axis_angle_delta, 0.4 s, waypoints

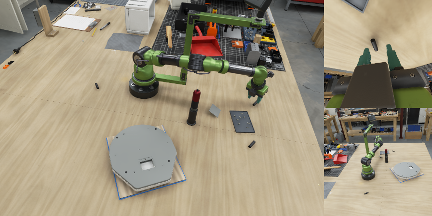R -13 615 47, -29 21 -93, -58 -82 0, 43. Camera 1027 251 896, -70 -10 -70, -18 98 5

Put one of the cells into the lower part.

position: -1.0 1.8 -2.4; rotation: 0.55 0.75 0.36 4.0; gripper: 2.6
